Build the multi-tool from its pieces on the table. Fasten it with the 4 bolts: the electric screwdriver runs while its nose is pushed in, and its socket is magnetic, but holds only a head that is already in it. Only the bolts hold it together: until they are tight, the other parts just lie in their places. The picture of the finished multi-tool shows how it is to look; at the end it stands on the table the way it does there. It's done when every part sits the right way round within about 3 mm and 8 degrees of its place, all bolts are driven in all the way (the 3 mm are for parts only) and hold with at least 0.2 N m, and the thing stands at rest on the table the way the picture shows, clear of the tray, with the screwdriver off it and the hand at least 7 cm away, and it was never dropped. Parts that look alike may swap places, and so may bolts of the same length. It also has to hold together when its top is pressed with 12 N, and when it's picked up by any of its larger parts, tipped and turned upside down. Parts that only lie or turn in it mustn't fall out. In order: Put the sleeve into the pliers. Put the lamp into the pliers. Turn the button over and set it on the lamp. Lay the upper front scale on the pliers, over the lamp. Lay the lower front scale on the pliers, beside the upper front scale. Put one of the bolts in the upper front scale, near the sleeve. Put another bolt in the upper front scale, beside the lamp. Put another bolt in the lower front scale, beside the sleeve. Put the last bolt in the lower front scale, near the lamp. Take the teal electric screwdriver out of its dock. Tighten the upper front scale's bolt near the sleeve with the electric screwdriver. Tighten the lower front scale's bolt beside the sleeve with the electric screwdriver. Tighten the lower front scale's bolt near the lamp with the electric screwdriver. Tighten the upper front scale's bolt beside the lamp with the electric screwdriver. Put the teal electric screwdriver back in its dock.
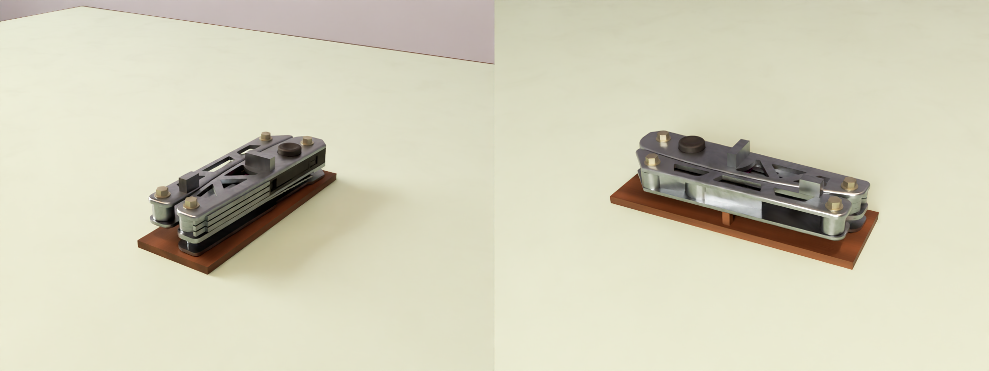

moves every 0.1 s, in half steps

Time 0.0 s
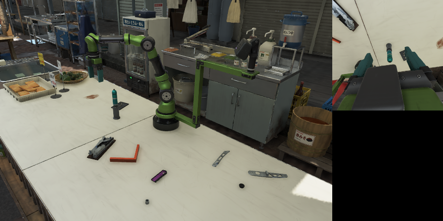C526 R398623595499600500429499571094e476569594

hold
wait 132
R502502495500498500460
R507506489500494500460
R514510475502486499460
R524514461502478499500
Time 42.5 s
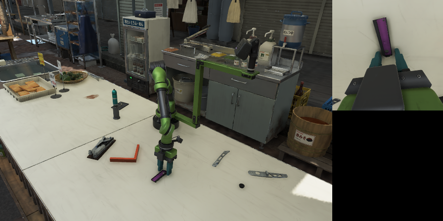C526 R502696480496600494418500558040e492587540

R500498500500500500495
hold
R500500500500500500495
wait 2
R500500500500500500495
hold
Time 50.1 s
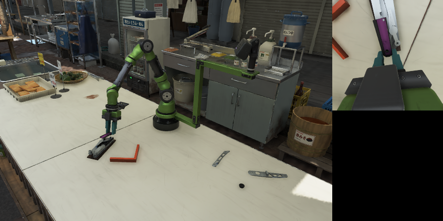C526 R425684543492597477406500534026e472571589

R504516505
R503516501
R502512499
R500508500
R498506501
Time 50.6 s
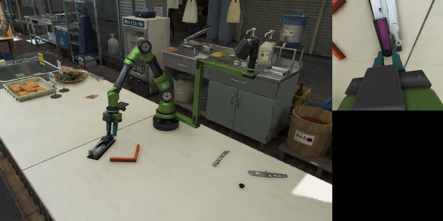C526 R426687544492597477406501535026e470572588

R498506501
hold
R500502500
R499502498
R501502497
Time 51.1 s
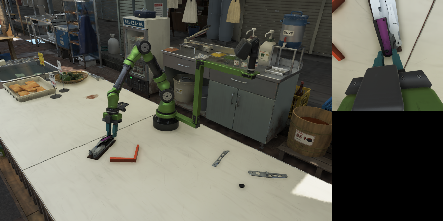C526 R426688544492597477406501534026e469572588

R499500496
R499500496
R499500496506500498500
R499500496511500496500
R499502498513500495500
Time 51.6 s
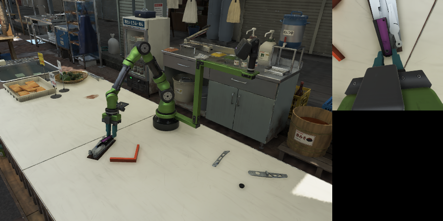C526 R426688543495598484406501535026e468573586

R499502498511500496500
R499502498507500497500
R499502498506500500500
R500502500
R500502500502500499500
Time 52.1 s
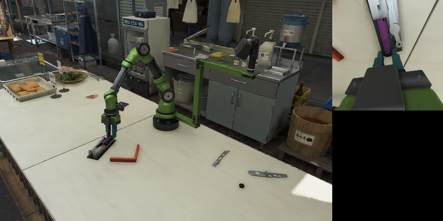C526 R426689543496599490406500535026e468573582

hold
hold
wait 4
R500500500502502499500
R500500500504504499500
R500502500504504499500
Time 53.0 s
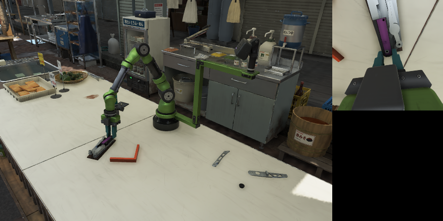C526 R426689543497600492407500536026e467574581

hold
R500502500502498499500
R500502500504494499500
R500502500504494499500
R500502500504494499500
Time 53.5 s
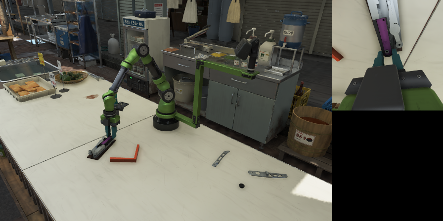C526 R426689543498600495406500534026e467574580

R500502500504496499500
R500502500504498499500
R502502499504500500500
R502500499506502500500
R502500499506502498500
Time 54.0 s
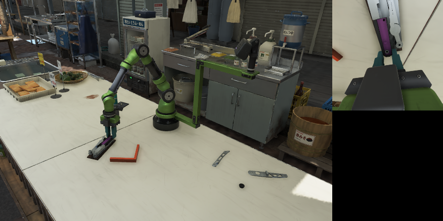C526 R426689543499600499406499534026e467575579

R502502499505502496515
R502502499504500499506
hold
hold
hold
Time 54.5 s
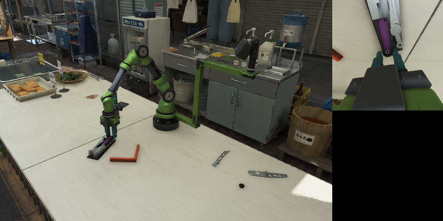C526 R426689543500600502406499534032e466575578

hold
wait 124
R500498500
R500492500
R499484498
R499474498
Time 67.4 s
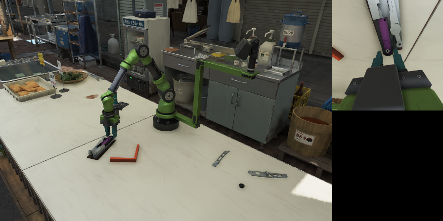C526 R426687543500600502406499534032e467575578

R500468496
R503466484500496500500
R505468468498492501506
R509474452497488499500
R514482435496486500500
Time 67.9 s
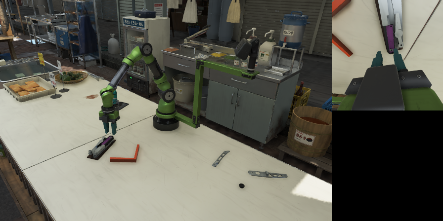C526 R427679536500600501404500529038e471573578

R523494425496482501500
R527502419496480501500
R531504413494480500500
R538502409494478500500
R545502410494478502500
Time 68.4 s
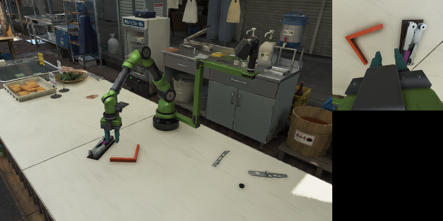C526 R435678513500600496401500510038e469576570

R553502414494478502500
R554500417494476500500
R558498420493476498500
R562500425496478500500
R567502430496478500500
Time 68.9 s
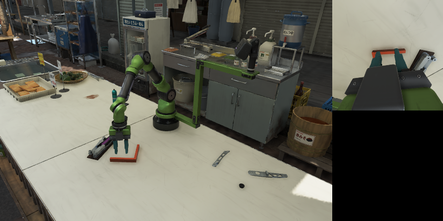C526 R451679491501600492401500488038e470581559

R571502433493478498500
R573502434493478498500
R577502437496478500500
R576504441496478500500
R575504448495478498500
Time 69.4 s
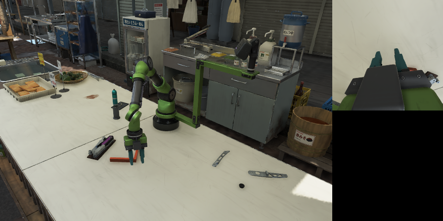C526 R472679473504599488406500467038e474586548

R576502452495480498500
R580502457495478498500
R585502459495478498500
R588500462495478498500
R591500463495478498500
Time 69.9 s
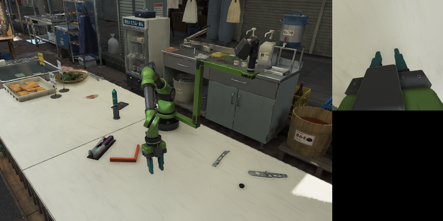C526 R496680461509598485414500448038e481591540

R595502462494478496500
R599504463494478496500
R599504467495478498500
R598502476497476497500
R597502485496476495500
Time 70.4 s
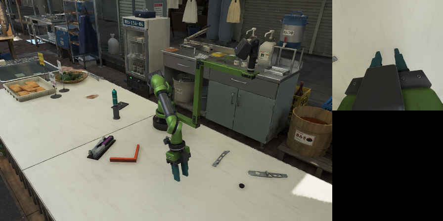C526 R523681452515597484428500431038e491598531

R599502490496478495500
R600500494496478495500
R600498494496478495500
R599498495496478495500
R600500499496478495500
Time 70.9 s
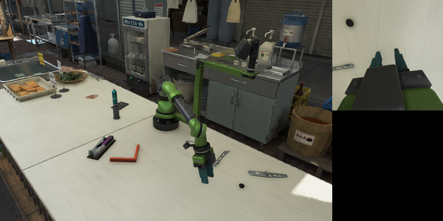C526 R551681450523596485445500417038e503604526

R601500507497478497500
R599498514497478497500
R594498516496478495500
R587498516498480494500
R581502516499482496500
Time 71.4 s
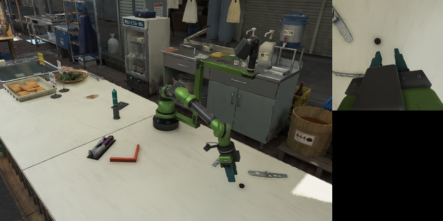C526 R577680454530595488463500407038e517611524

R570508516499484496500
R554510514499488496500
R537512512499490496500
R519512506
R506508500
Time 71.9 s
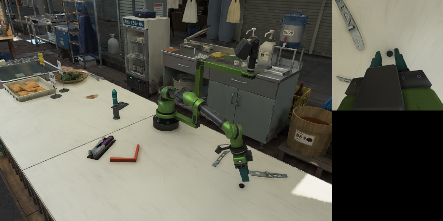C526 R590683458533594490474500404038e525617524

hold
hold
R500502500
hold
R500500500
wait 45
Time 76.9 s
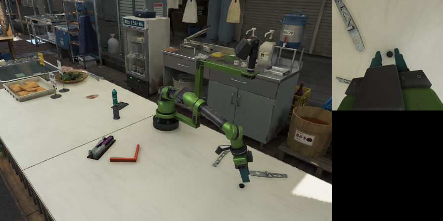C526 R591683457533594490473499404038e525617524

R498504501
R497510499
R497520499
R496534501
R496538501e490520491
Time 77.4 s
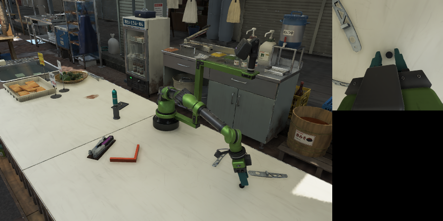C526 R590689457533594490473499404038e524618523

R496534500
R497524499
R497516499
R498510501
R500506500
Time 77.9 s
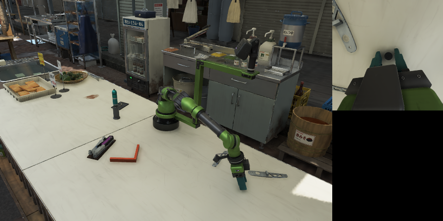C526 R589694457533594490473499404038e523622522

hold
hold
R500500500500500500497
hold
hold
R500500500500500500497
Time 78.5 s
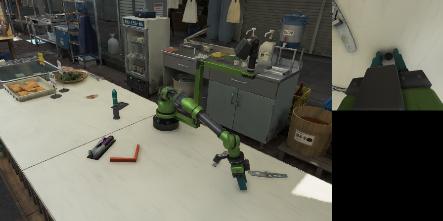C526 R589695457533594490473499404032e523622522

hold
R500500500500500500497
hold
R500500500500500500497
hold
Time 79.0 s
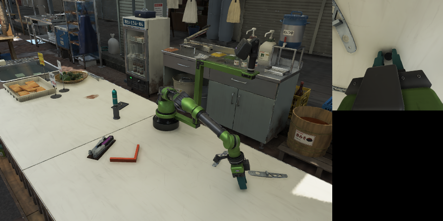C526 R589695457533594490473499404026e523622522

R500500500500500500497
hold
R500500500500500500497
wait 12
R500498500
R500492500
R500484500
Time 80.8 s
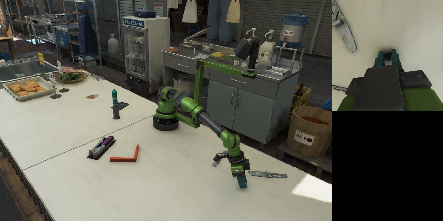C526 R589693457533594490473499404023e523622522

R501474502
R493468505501502502500
R482466509501504504500
R465468515503508507500
R452476525504514509500
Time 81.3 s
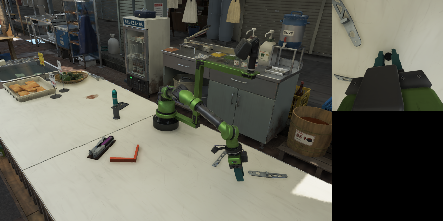C526 R584685460529595490469499405023e520614524

R434486536505520513500
R419494546508524516500
R413500548508526516500
R416504549510524515500
R416506549511524517500
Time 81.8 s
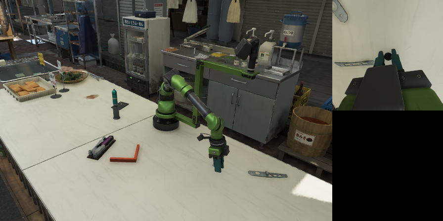C526 R562684472513599492448500415023e510597531

R416506549513526517500
R417504551513528517500
R413502552515526516500
R413500552515526516500
R413498552514526514500
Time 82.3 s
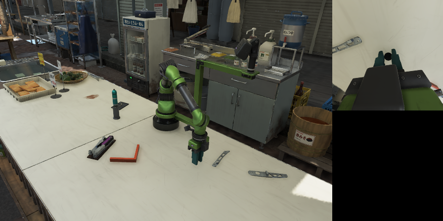C526 R538685486498600502428500431023e504587540

R415498551516526513500
R418500550518526513500
R419500552517526511500
R416500555517526511500
R418500559517526511500
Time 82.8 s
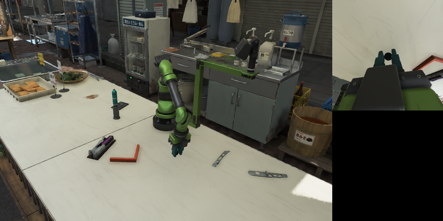C526 R514685501490598519413500451023e498581546

R418502561519526510500
R421500558518526508500
R422498555517524506500
R422496553517524506500
R420496554519526506500
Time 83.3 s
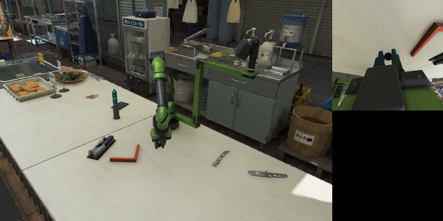C526 R492684517490592537403500474023e491578551

R416498555521526505500
R416500555520526503500
R425504550519524504500
R433508543516522503500
R446508531511516502500
